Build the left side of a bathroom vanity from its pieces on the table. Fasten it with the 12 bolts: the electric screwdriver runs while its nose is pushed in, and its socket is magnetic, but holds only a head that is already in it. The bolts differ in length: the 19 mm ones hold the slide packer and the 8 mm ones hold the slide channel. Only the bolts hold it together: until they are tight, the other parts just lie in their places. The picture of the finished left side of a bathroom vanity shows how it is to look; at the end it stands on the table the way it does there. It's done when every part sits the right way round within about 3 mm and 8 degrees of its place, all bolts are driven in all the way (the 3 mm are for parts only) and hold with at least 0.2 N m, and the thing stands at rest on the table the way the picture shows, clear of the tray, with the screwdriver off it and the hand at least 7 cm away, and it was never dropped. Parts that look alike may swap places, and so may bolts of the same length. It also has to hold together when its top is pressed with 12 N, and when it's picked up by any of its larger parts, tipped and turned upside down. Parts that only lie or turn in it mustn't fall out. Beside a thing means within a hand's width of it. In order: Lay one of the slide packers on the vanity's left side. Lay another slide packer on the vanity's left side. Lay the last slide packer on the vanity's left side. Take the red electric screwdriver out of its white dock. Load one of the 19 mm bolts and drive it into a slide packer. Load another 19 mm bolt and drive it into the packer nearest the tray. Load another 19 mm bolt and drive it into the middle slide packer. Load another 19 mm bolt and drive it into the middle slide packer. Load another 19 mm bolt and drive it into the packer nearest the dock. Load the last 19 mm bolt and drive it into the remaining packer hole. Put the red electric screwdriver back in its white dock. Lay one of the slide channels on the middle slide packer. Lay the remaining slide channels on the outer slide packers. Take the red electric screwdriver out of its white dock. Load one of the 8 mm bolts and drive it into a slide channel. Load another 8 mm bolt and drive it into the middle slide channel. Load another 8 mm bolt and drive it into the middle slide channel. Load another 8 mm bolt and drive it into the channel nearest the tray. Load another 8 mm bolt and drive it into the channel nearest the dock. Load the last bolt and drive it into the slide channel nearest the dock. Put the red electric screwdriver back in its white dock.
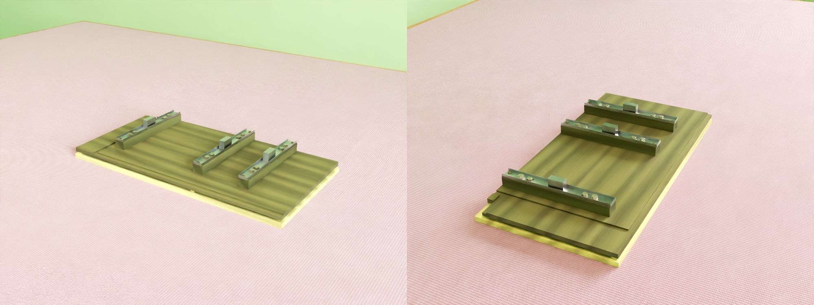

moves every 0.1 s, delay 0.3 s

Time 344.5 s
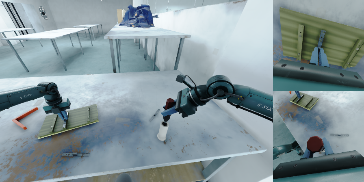C534 R531584333440575526539500592030e626552276 L392622354500600500593500538007e389544282

R501509500
R500508501e500499500
R500506501
R500504500
hold
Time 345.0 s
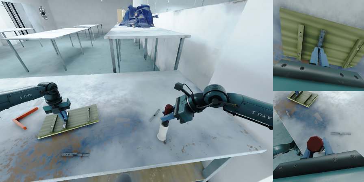C534 R531591333440575526539499592030e626554275 L392622354500600500593500538007e389544282

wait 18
R500502499499500500522 L500501500500500500514
L500501500500500500511
hold
hold
hold
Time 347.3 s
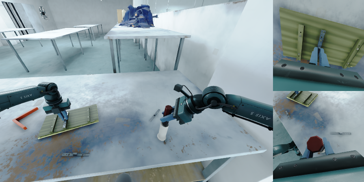C534 R531593333440575526539500592036e626554275 L393622354500600500593500538013e389544282

hold
R502499500 L500498500
R506493498 L500491500
R512485495 L501484497500498500508
R520475491 L507477487500492500500
